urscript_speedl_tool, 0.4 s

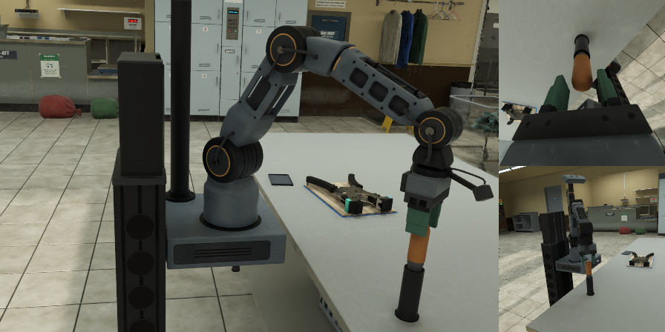R 349 363 872, 0 100 0, -62 0 -78, 48. Base. Camera 567, 1 29 96, 100 -5 0

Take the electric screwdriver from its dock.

speedl(in_tool([0.002, -0.001, 0.072, 0.00, 0.01, 0.01]), a=5)
rq_move(125)
set_base([0.000, 0.000, 0.000])
